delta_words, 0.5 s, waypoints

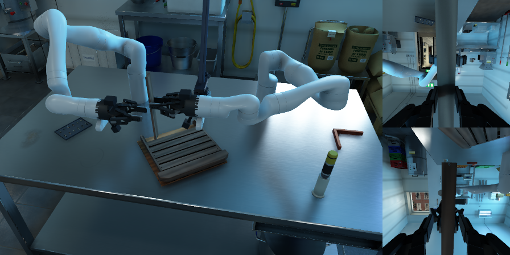R -191 639 907, 98 0 -19, 19 0 98, 48. L -118 587 897, -98 3 19, -19 2 -98, 30. Camera 914, 0 61 79, 100 0 0

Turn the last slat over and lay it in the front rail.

R left 51 down 14 away 35 tipnear 13 ccw 2 tipleft 12 L right 9 down 48 away 58 tipaway 3 ccw 3 tipright 22 close 10
